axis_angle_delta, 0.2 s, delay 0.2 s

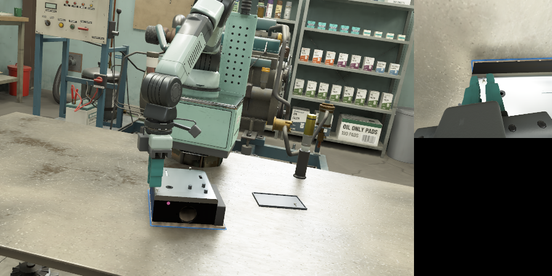R 562 7 109, -1 3 -100, -87 -49 0, 13. Camera 1536 284 501, -95 -16 -26, -20 97 14

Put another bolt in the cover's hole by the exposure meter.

position: 0.0 0.0 -0.1; rotation: -0.91 -0.39 0.12 1.6; gripper: 1.4
